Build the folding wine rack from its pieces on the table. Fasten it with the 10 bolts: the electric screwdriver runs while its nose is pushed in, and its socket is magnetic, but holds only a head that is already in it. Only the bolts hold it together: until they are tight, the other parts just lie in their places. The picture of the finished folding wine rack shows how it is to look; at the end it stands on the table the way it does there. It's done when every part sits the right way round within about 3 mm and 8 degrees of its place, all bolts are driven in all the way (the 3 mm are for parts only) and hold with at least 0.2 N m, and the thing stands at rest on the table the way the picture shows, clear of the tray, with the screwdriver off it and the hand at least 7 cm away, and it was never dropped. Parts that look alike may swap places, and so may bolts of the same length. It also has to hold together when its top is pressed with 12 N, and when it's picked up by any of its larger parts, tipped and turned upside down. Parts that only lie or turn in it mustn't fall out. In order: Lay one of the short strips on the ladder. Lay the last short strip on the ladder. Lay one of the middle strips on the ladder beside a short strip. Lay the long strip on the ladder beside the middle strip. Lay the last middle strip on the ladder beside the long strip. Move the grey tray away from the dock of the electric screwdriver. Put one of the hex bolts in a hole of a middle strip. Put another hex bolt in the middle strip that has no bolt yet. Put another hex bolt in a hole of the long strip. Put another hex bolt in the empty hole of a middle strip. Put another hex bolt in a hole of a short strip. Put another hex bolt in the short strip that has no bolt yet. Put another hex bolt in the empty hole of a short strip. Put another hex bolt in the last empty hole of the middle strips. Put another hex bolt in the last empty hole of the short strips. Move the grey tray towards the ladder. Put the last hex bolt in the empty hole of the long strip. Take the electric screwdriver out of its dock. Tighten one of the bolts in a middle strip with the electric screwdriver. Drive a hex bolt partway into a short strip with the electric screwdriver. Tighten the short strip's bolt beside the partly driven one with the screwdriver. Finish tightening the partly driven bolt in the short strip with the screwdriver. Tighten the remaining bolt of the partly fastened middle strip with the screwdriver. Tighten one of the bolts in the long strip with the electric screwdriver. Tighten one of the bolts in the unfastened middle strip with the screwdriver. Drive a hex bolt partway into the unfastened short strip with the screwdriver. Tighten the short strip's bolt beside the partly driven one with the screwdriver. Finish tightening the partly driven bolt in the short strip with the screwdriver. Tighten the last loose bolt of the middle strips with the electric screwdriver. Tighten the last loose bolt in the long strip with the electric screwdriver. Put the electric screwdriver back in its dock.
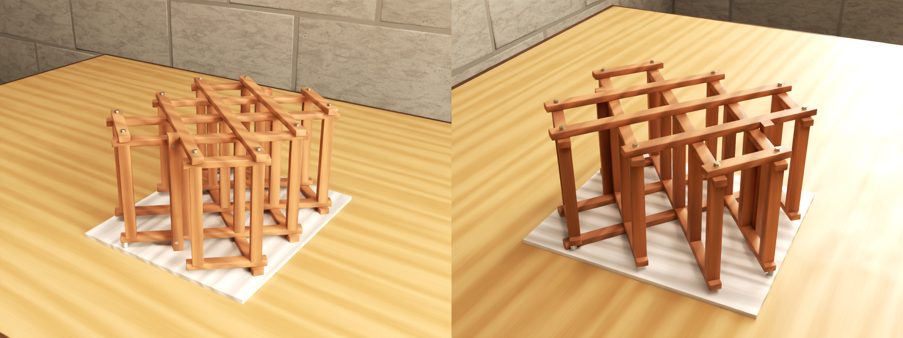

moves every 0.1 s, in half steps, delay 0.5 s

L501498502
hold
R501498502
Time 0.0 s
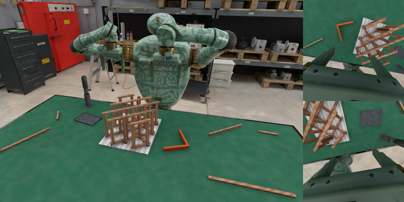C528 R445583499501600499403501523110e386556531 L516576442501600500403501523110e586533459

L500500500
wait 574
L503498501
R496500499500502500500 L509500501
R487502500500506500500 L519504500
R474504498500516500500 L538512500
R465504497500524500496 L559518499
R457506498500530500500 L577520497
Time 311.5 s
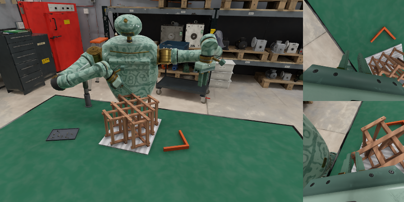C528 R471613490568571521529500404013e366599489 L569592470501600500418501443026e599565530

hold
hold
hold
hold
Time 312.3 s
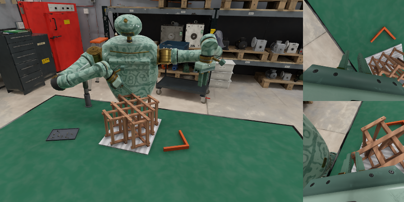C528 R471613490568571521529500404013e366599489 L569592470501600500418501443026e599565530

hold
hold
hold
hold
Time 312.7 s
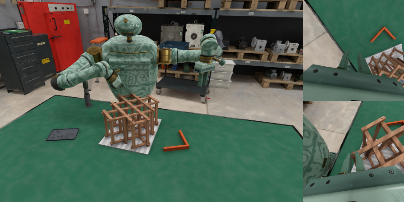C528 R471613490568571521529500404013e366599489 L569592470501600500418501443026e599565530

hold
hold
hold
hold
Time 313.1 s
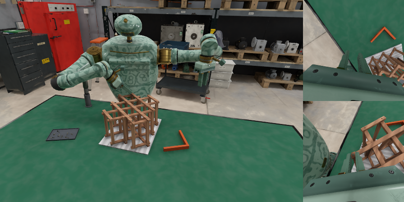C528 R471613490568571521529500404013e366599489 L569592470501600500418501443026e599565530

hold
hold
hold
hold
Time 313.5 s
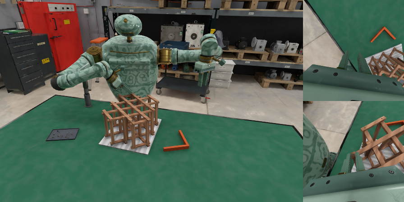C528 R471613490568571521529500404013e366599489 L569592470501600500418501443026e599565530

hold
hold
hold
hold
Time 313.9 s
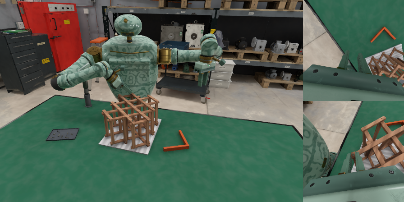C528 R471613490568571521529500404013e366599489 L569592470501600500418501443026e599565530

hold
hold
hold
hold
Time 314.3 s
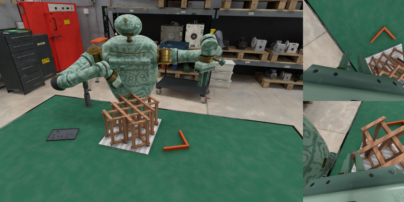C528 R471613490568571521529500404013e366599489 L569592470501600500418501443026e599565530

hold
hold
hold
hold
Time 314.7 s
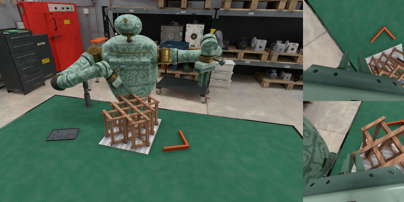C528 R471613490568571521529500404013e366599489 L569592470501600500418501443026e599565530

hold
hold
hold
hold
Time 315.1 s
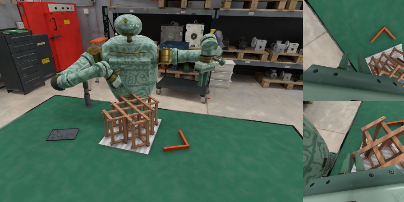C528 R471613490568571521529500404013e366599489 L569592470501600500418501443026e599565530

hold
hold
hold
hold
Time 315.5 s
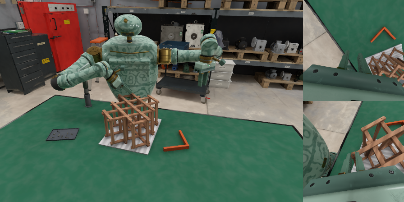C528 R471613490568571521529500404013e366599489 L569592470501600500418501443026e599565530

hold
hold
hold
hold
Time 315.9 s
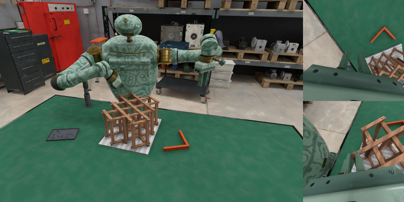C528 R471613490568571521529500404013e366599489 L569592470501600500418501443026e599565530

hold
hold
hold
hold
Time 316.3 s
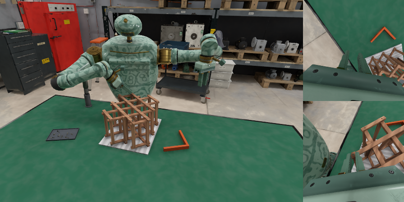C528 R471613490568571521529500404013e366599489 L569592470501600500418501443026e599565530

hold
hold
hold
hold
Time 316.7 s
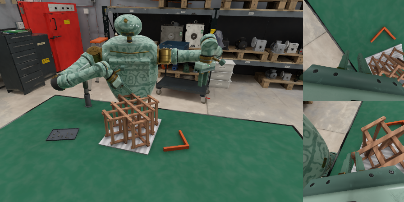C528 R471613490568571521529500404013e366599489 L569592470501600500418501443026e599565530

hold
hold
hold
hold
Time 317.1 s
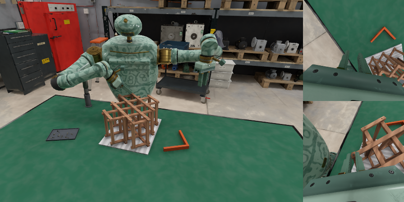C528 R471613490568571521529500404013e366599489 L569592470501600500418501443026e599565530

hold
hold
hold
hold
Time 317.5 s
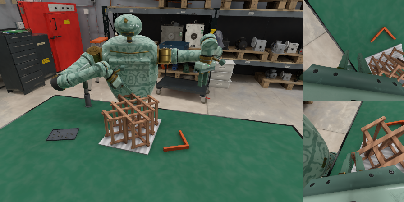C528 R471613490568571521529500404013e366599489 L569592470501600500418501443026e599565530

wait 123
R498496501
R494488500
R484474497501500502500
R471454489504502505500
R460448476506504511500
R453462461511506520500
R453476455517508526500
R454486452518510530500
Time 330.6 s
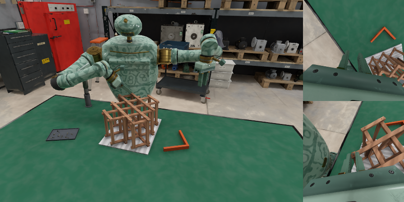C528 R470612490568571521529500404013e366598489 L569592470501600500418501443026e599565530

R454494452517510530500
R459500455515510531500
R462502456515512533500
R463504458513512533500
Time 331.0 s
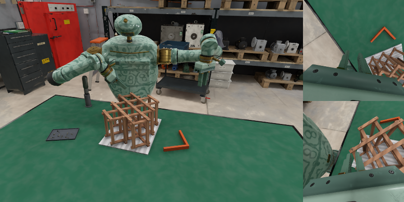C528 R462603485562575522526507404013e363590488 L569591470501600500418501443026e599565530

R461504458512512534500
R461506458512514534500
R460508457510514535500
R460512457508514535500
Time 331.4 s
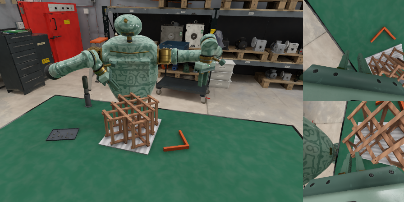C528 R452601473545584529513526404013e365577485 L569592470501600500418501443026e599565530

R456514458508514535500
R457516460505514534500
R456516462503514535500
R456516462501512535500
